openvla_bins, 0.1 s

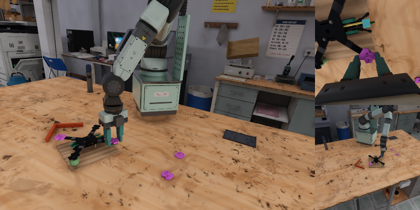R -169 135 712, -7 93 37, 74 -20 65, 41. Camera 1220, 7 -93 -37

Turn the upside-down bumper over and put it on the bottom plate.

128 125 127 128 128 128 83
